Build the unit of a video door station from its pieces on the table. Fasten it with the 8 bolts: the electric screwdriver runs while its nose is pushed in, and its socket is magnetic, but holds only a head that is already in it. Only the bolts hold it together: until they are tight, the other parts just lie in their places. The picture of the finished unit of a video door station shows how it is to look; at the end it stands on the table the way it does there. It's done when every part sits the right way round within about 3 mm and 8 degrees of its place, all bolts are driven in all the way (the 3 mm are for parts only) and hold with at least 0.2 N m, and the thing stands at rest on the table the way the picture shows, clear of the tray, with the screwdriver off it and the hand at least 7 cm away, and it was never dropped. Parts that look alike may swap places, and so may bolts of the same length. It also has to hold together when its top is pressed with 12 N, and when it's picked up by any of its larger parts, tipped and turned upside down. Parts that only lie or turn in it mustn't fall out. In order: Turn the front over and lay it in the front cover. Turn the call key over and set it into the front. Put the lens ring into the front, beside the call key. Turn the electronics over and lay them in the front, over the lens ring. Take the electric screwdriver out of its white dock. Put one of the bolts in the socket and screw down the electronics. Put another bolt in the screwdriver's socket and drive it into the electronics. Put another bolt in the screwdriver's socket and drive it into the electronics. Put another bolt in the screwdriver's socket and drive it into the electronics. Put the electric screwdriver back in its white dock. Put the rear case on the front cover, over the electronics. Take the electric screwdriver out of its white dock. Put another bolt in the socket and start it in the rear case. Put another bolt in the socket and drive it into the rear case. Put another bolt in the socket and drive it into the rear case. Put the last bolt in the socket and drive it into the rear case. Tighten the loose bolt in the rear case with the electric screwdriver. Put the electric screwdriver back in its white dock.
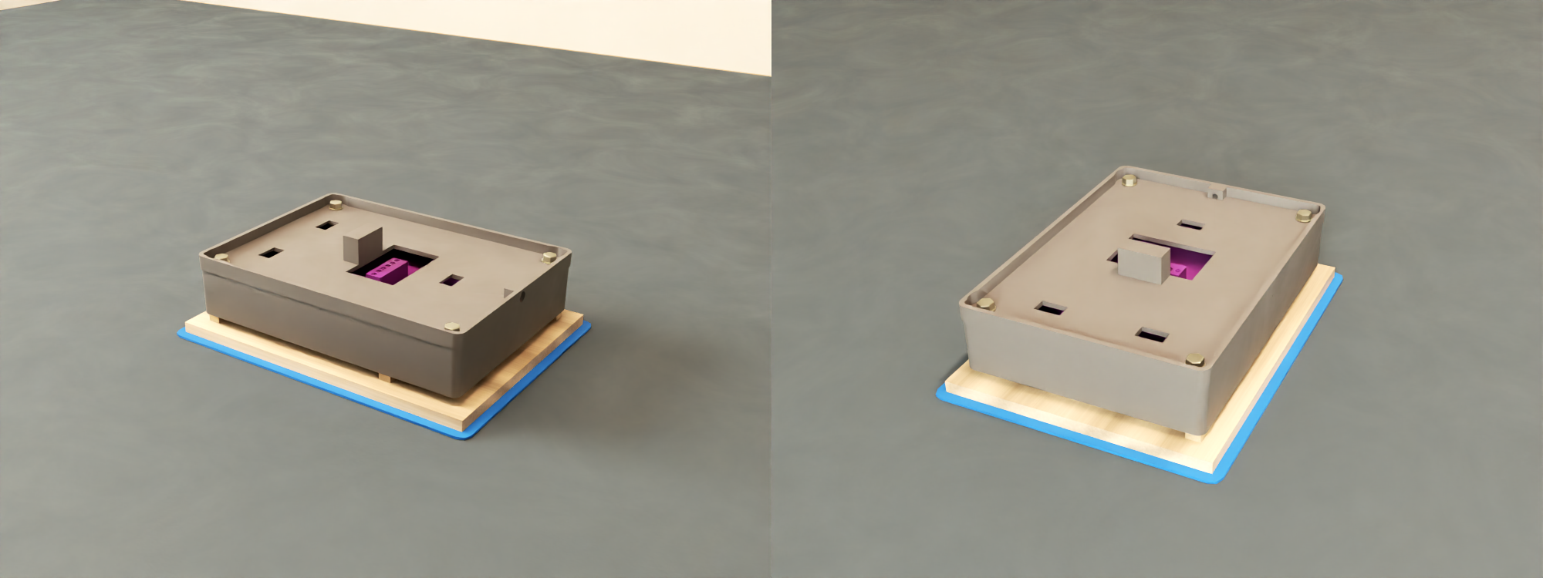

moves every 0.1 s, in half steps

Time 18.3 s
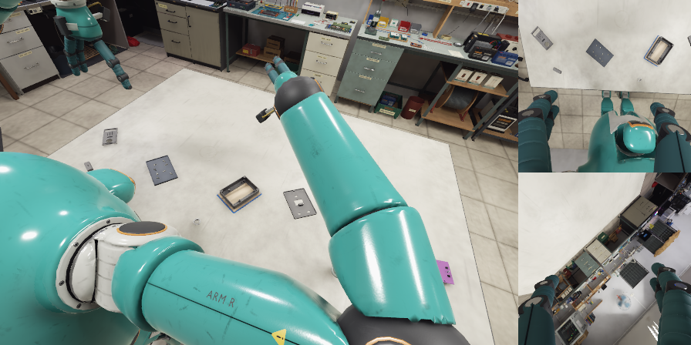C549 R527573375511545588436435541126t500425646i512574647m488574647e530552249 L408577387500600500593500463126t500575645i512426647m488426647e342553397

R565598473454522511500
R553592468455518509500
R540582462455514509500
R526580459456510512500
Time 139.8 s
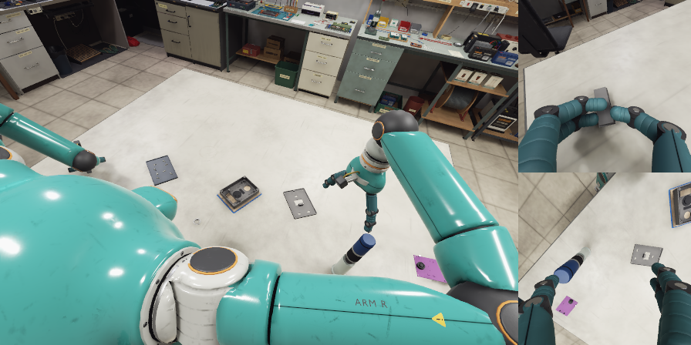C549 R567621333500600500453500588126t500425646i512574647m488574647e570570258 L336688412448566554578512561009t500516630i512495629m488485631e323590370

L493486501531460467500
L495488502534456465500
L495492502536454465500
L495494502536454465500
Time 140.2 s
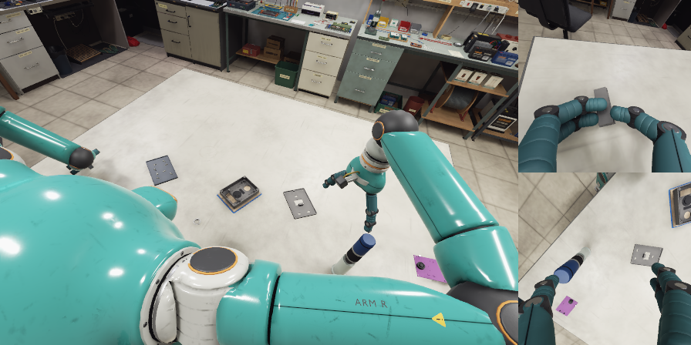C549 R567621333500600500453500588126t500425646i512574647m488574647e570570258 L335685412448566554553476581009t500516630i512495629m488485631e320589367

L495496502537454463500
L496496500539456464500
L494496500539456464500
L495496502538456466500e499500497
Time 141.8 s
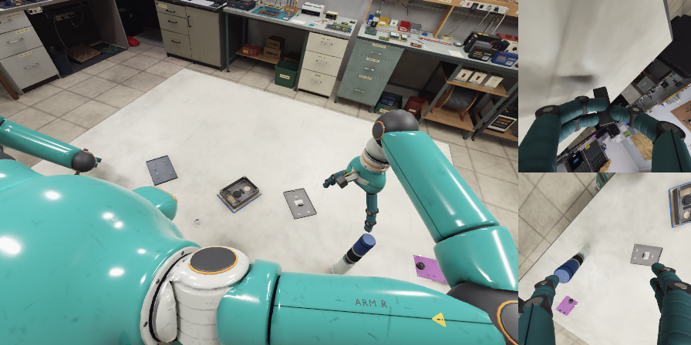C549 R567621333500600500453500588126t500425646i512574647m488574647e570570258 L332684415442556559421444475008t500516631i512496629m488486631e318596363

L500508506539468469500
L500508506533472473500
L499508502523480481500
L500508500514490488500
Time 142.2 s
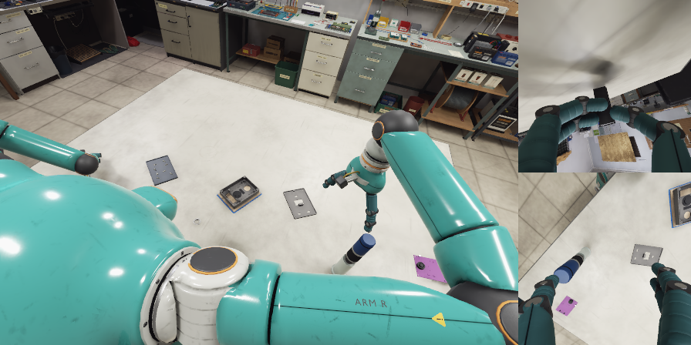C549 R567621333500600500453500588126t500425646i512574647m488574647e570570258 L332685416440553560420470448008t500515631i512496629m488486631e318600363

L497508501507496494500m500506498
L499504502
Lt500496497
hold
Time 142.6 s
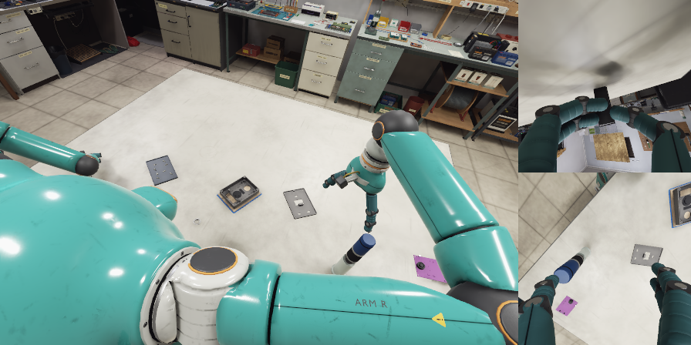C549 R567621333500600500453500588126t500425646i512574647m488574647e570570258 L331686416441553561420474445008t500515630i512496629m488486631e318601363

L500502500
hold
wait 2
Lt500497498m500504498
Lt500499499m500502499
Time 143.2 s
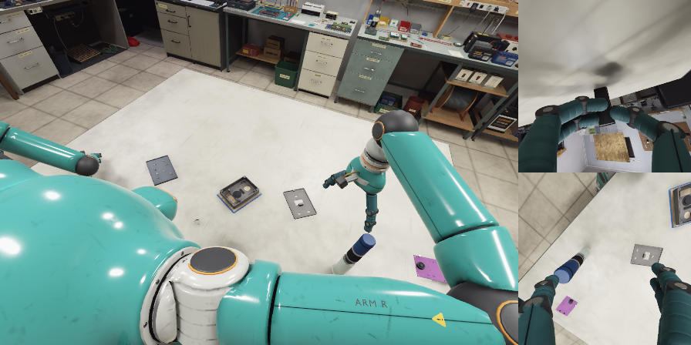C549 R567621333500600500453500588126t500425646i512574647m488574647e570570258 L331686416441553561420474445008t500516630i512496629m488486631e318601363

Lt500501500i500499500m500499500
Lt500502500i500497500m500497500
Lt500504500i500496500m500496500
Lt500502500i500493501m500498500
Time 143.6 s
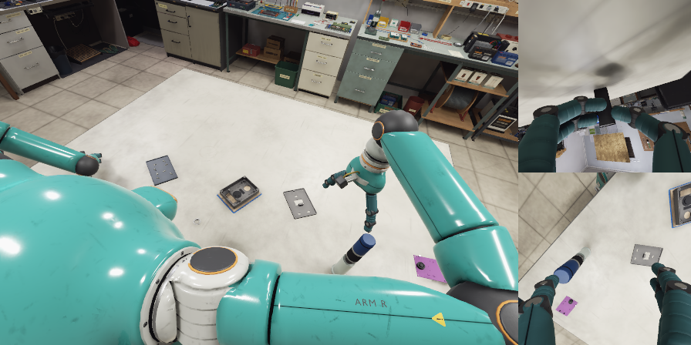C549 R567621333500600500453500588126t500425646i512574647m488574647e570570258 L331686416441553561420474446012t500518630i512493629m488484631e318601363

Lt500500499i500492501m500501500
Lt500498499
Li500496501
L503502497497500497500
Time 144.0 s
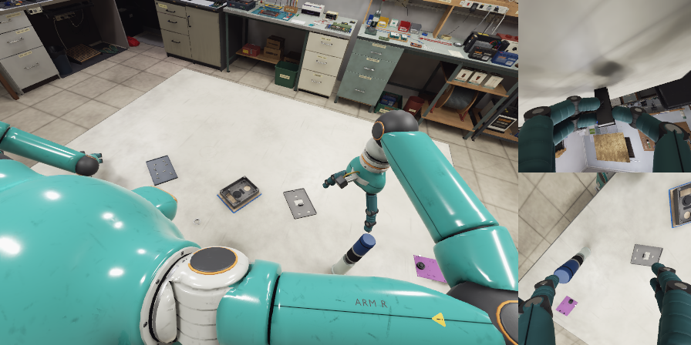C549 R567621333500600500453500588126t500425646i512574647m488574647e570570258 L331686416441553561420474446016t500518629i512486630m488484631e318601363

L508504492494500493500t500499500
L511506489485500485500
L512510488475500477500
L512512488464500467500t500499500
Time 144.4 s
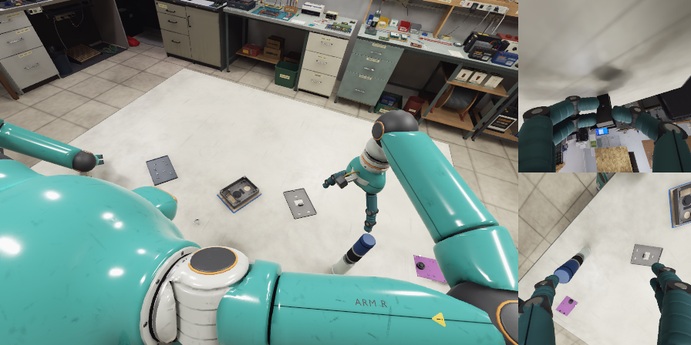C549 R567621333500600500453500588126t500425646i512574647m488574647e570570258 L334688414447565554418477448016t500517630i512485631m488484631e316597362

L511514485456500460500m500501499
L509512489454498455500
L508512490452498454500t500502500i500497500m500499499
L509508495455500457500m500498500
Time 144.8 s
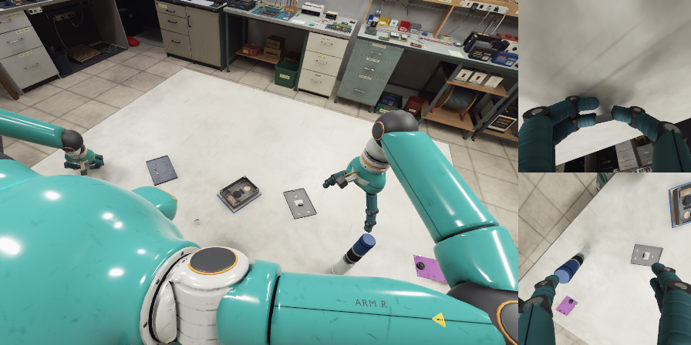C549 R567621333500600500453500588126t500425646i512574647m488574647e570570258 L336692410472592527412487454016t500517630i512485631m488484630e314585359

L507506494461500460500i500498500
L511504489468500467500t500505500i500495500m500494500
L515504485476500475500i500495500
L520498482483500484500m500496500
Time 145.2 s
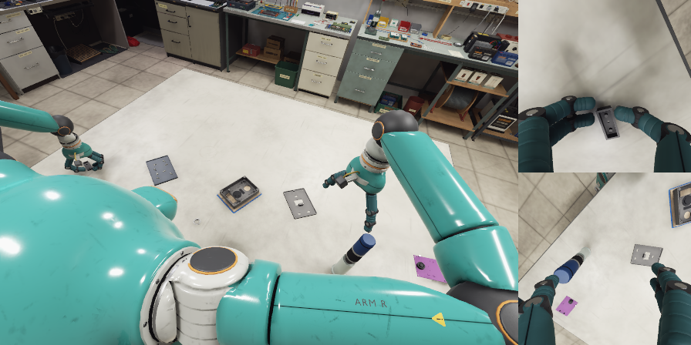C549 R567621333500600500453500588126t500425646i512574647m488574647e570570258 L339693408496600503410498456025t500522630i512480631m488479630e314584359

L519490480492500492500
L516476483
L509466489
L504460495
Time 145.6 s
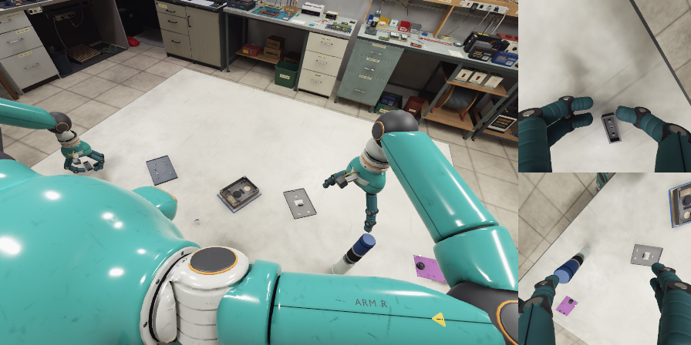C549 R567621333500600500453500588126t500425646i512574647m488574647e570570258 L343688404500600500410500456028t500523630i512478631m488478630e314580357

L501460498
L500466500
L500476500
L500488500
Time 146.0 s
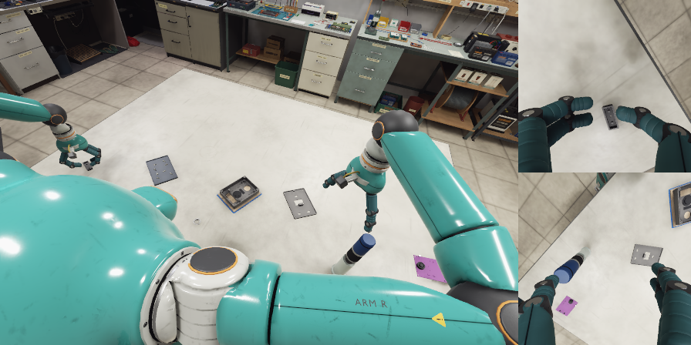C549 R567621333500600500453500588126t500425646i512574647m488574647e570570258 L343681404500600500410500456028t500523630i512478631m488478630e313576354

L500496500
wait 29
Lt500501501i500499501m500499501
Lt500509508i500492508m500492508
Lt500526516i500474516m500474516
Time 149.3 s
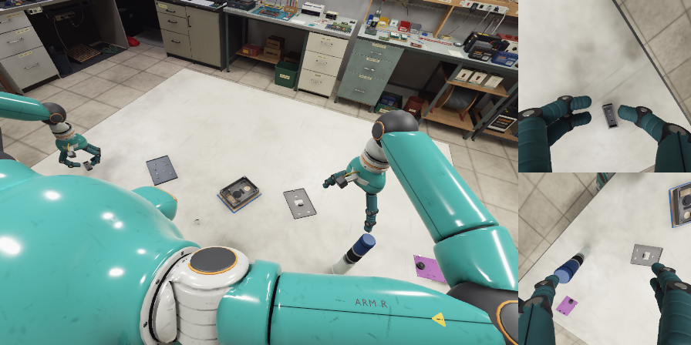C549 R567621333500600500453500588126t500425646i512574647m488574647e570570258 L343681404500600500410500456039t500529635i512472636m488473636e313575354

Lt500539515i500461515m500461515
Lt500540507i500459507m500459507
Li500474500
Lt500513498i500487498
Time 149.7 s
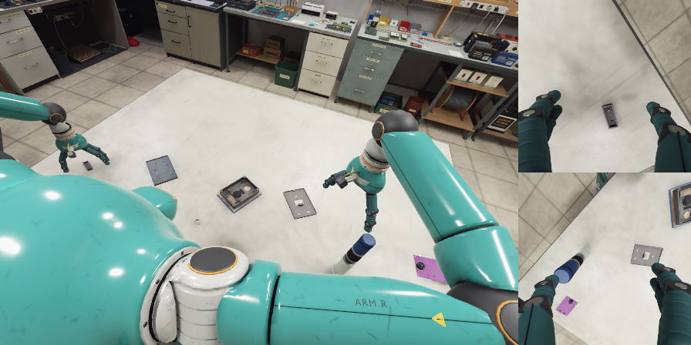C549 R567621333500600500453500588126t500425646i512574647m488574647e570570258 L343681404500600500410500456126t500572646i512429647m488428647e313575354

Li500496499m500496499
hold
hold
hold
Lt500499500i500501500m500501500
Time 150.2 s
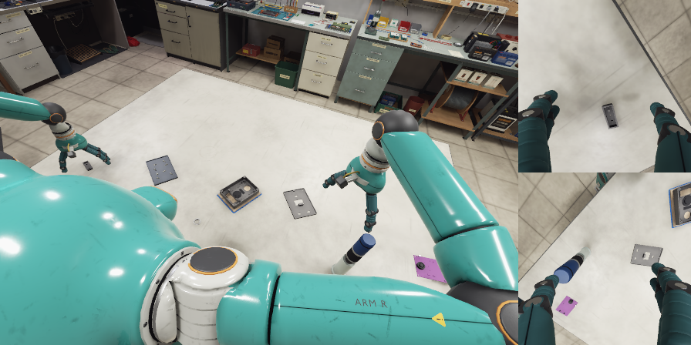C549 R567621333500600500453500588126t500425646i512574647m488574647e570570258 L343681404500600500410500456126t500575645i512426647m488427647e313575354

L499498502500506500500t500490500i500509500m500509500
L496498505500512500500t500488500i500512500m500512500
L494496510500524500500t500489500i500511500m500511500
L489492515500538500500t500492500i500511500m500511500
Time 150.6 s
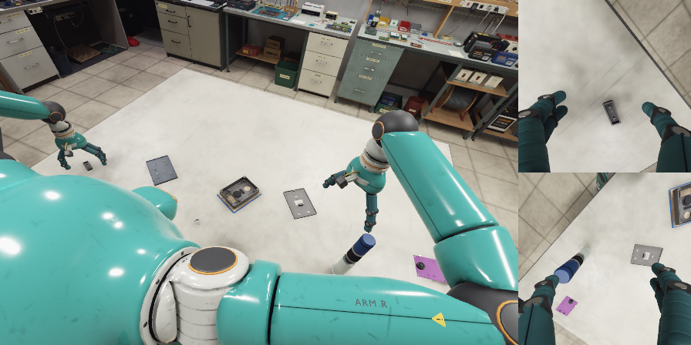C549 R567621333500600500453500588126t500425646i512574647m488574647e570570258 L342680406500600500405500469105t500562646i512439647m488439647e313575354

L485490520500552500500t500494500i500511500m500511500
L482488523500560500500t500495500i500511500m500511500
L483488525500564500500t500494500i500511500m500511500
L481488525500566500500t500493500i500511500m500511500
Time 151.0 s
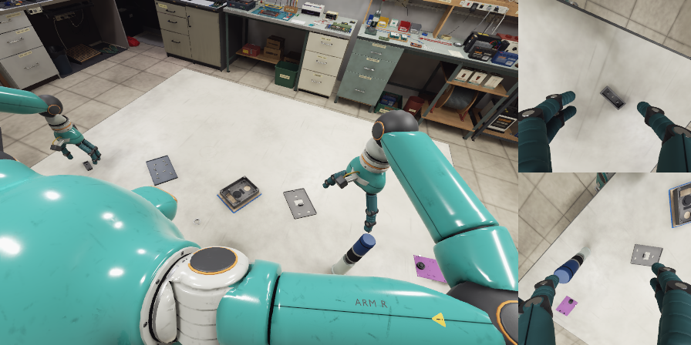C549 R567621333500600500453500588126t500425646i512574647m488574647e570570258 L338677411500600500401500513085t500555646i512453647m488453647e313576355

L482492523500562500500t500492500i500511500m500511500
L485500520500556500500t500492500i500511500m500512500
L489508515499542502500t500491500i500505500m500505500
L492512510499528502500t500491500i500505500m500505500e506506511
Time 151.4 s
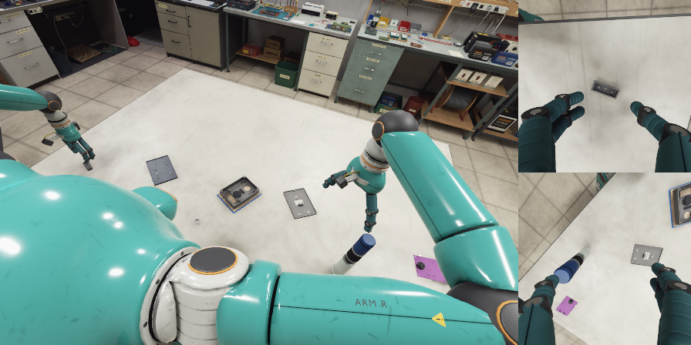C549 R567621333500600500453500588126t500425646i512574647m488574647e570570258 L335678415500600499412500548064t500544646i512463647m488464647e314578356

L495514507500516500500t500492500i500504500
L499514502t500500499i500501500m500501500
L499502502t500497499i500505499m500504499
L499506497t500494499i500506499m500506499
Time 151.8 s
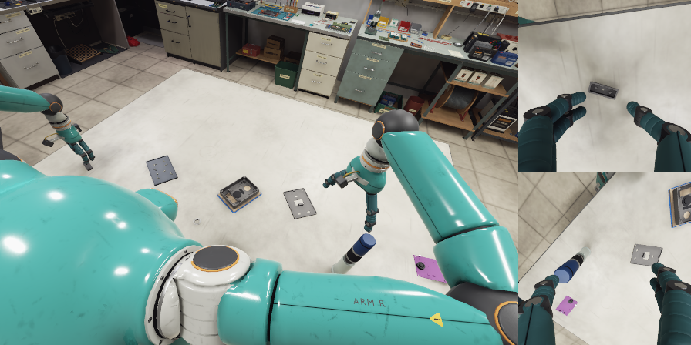C549 R567621333500600500453500588126t500425646i512574647m488574647e570570258 L335680415500600499415500552055t500539645i512467647m488467646e314578358

Li500506499m500506499
Lt500494500
Lt500499501i500496501m500496501
Lm500495501
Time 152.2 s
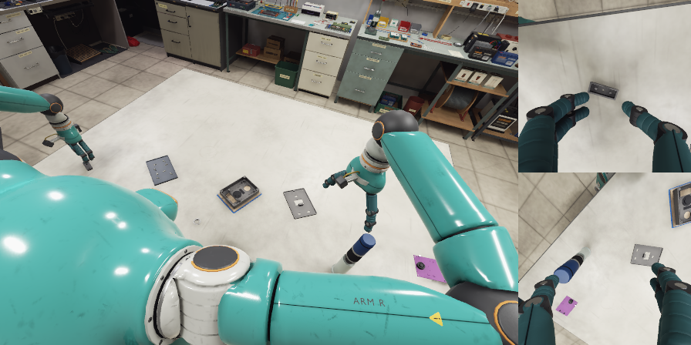C549 R567621333500600500453500588126t500425646i512574647m488574647e570570258 L335680415500600499415500552047t500534645i512469647m488469646e314579358

hold
hold
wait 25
L500502500
L500508500500502500500
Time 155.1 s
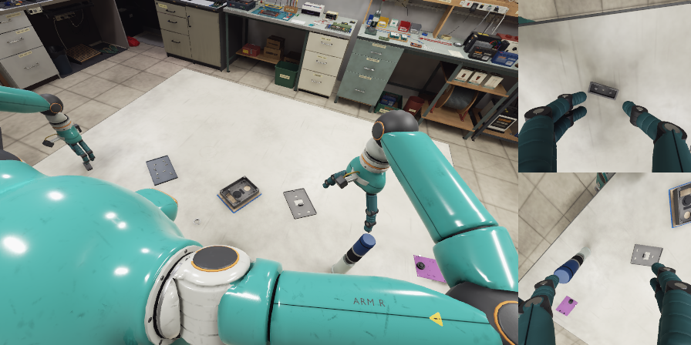C549 R567621333500600500453500588126t500425646i512574647m488574647e570570258 L335680415500600500415500552051t500535646i512466647m488467647e314579358

L501516498500504500500
L503526499500504500500
L503530499502504501500
L503528499
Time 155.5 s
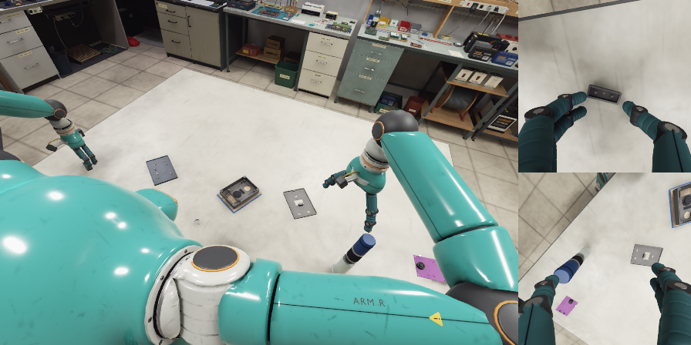C549 R567621333500600500453500588126t500425646i512574647m488574647e570570259 L335686415500600500416500555051t500535646i512466647m488467647e315582359

L500522500
L498514499
L500508500
L502504501
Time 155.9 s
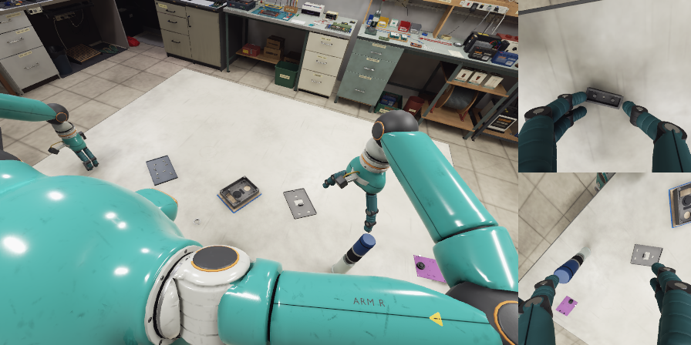C549 R567621333500600500453500588126t500425646i512574647m488574647e570570259 L335689415500600500416500555051t500535646i512466647m488467647e315584360

hold
hold
L500500500t500496500i500501500m500504500
Lt500488500m500512500
Lt500487500m500512500
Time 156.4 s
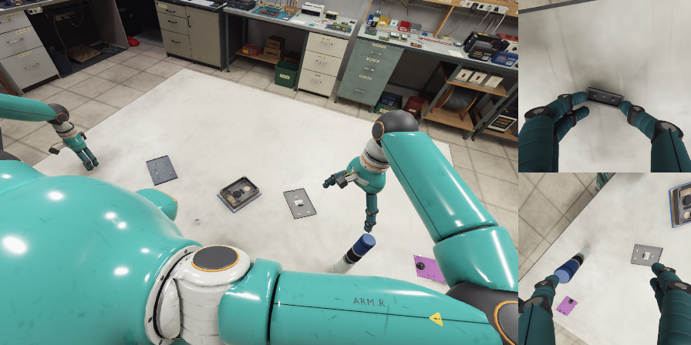C549 R567621333500600500453500588126t500425646i512574647m488574647e570570258 L335689415500600500416499555042t500528646i512466647m488473647e315584360

Lt500499499i500504499m500500499
Lt500499498i500506499m500498499
Lt500494498i500512499m500503499
Lt500492498i500511499m500506499
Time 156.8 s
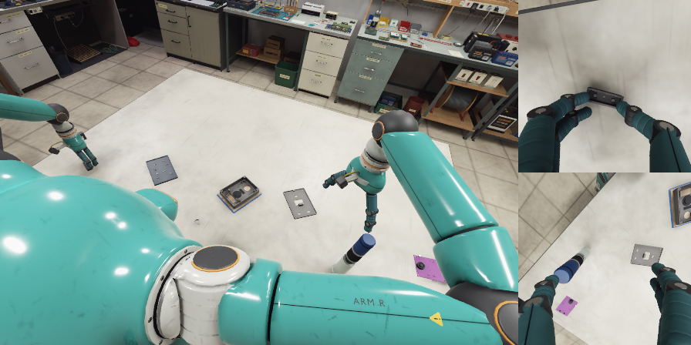C549 R567621333500600500453500588126t500425646i512574647m488574647e570570259 L335689415500600500416500555033t500524645i512472646m488476646e315584360

Lt500493499i500509499m500506499
Lt500493498i500509498m500504499
Lt500492498m500503499
Lt500491498i500510498m500503500
Lt500490497m500503499
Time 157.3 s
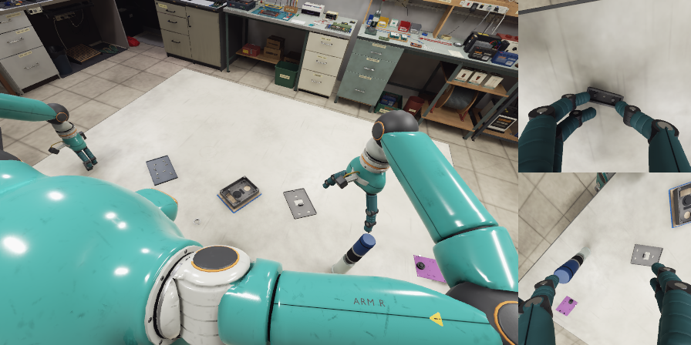C549 R567621333500600500453500588126t500425646i512574647m488574647e570570259 L335689415500600500416500555030t500523645i512472647m488481645e315584360

Lt500490497i500512498
Lt500489496i500513497m500502499
Lt500488496m500502500
Li500514497m500502500
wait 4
L500500500
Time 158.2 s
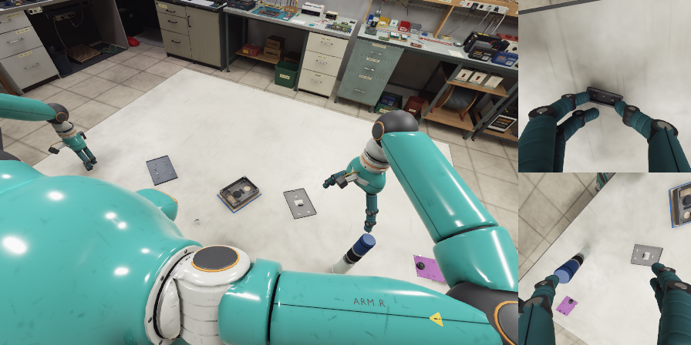C549 R567621333500600500453500588126t500425646i512574647m488574647e570570259 L335688415500600500416500555027t500523645i512471647m488485644e315584360

L501494498
L507482499
L516472498
L534468492
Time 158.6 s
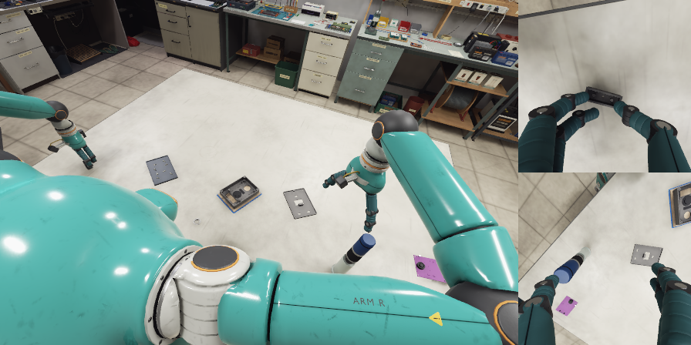C549 R567621333500600500453500588126t500425646i512574647m488574647e570570258 L337685415500600500416500555027t500522645i512470648m488485644e315582359

L553470487
L576476484
L590484481498502499500
L599488481
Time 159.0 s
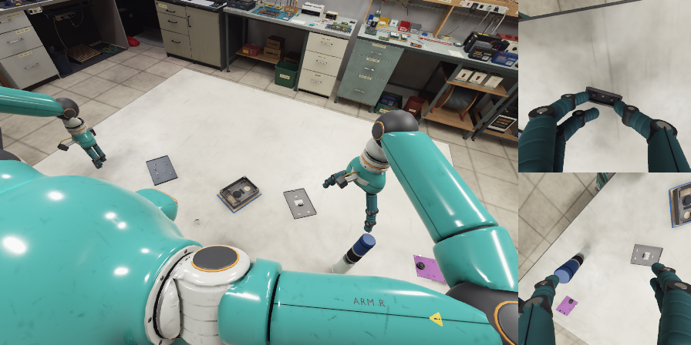C549 R567621333500600500453500588126t500425646i512574647m488574647e570570259 L352680411500600500417500555027t500521645i512470648m488485644e316581360

L599490481
L600492479
L599492476
L599494476e531528539
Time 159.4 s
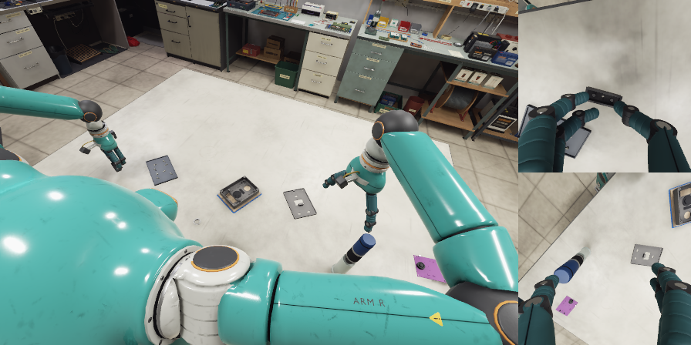C549 R567621333500600500453500588126t500425646i512574647m488574647e570570259 L374678406500600500417500556027t500521645i512470648m488485644e320587367

L598496478
L598494478
L598496478500502500500
L600496479
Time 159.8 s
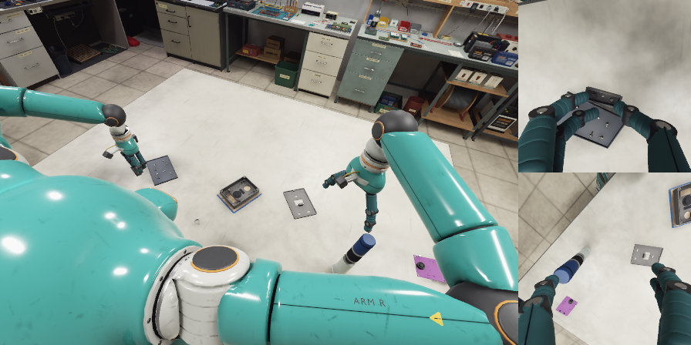C549 R567621333500600500453500588126t500425646i512574647m488574647e571570259 L395677402499600500417499556027t500521645i512470648m488485644e329594376

L600496479
L600496479
L600496479e579528544
L600496479
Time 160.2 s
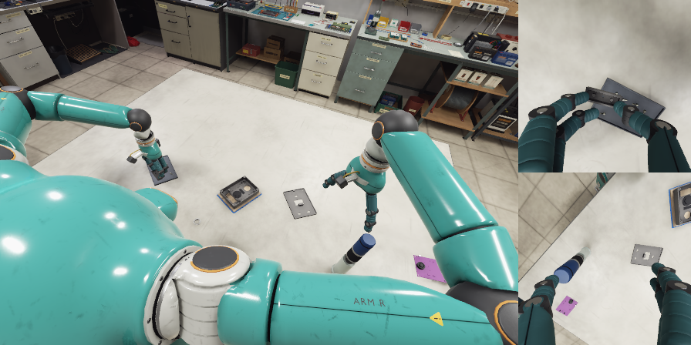C549 R567621333500600500453500588126t500425646i512574647m488574647e571570259 L417676397499600500417499556027t500521645i512470647m488485644e345602386

L600494479
L598494478
L598496478
L598498478501502498500
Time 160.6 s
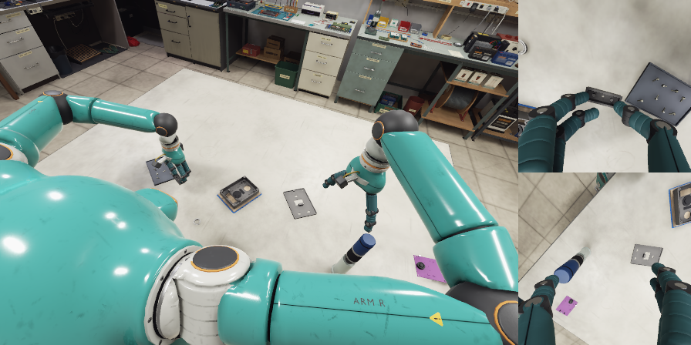C549 R567621333501600500453500588126t500425646i512574647m488574647e570570259 L439675393499600500417499556027t500521645i512470647m488485644e365608393

L601498477
L600498479
L598500478
L599500476
